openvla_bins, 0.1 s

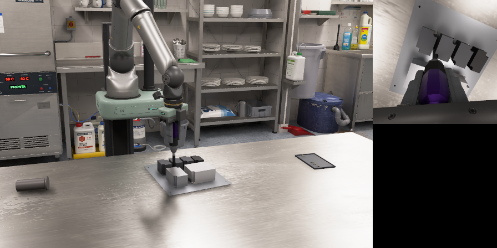R -45 51 1381, 0 94 33, 63 -25 73, 31. Base. Camera 595, 2 -96 -29

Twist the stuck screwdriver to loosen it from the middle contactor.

128 128 128 128 128 128 48 128 128 128
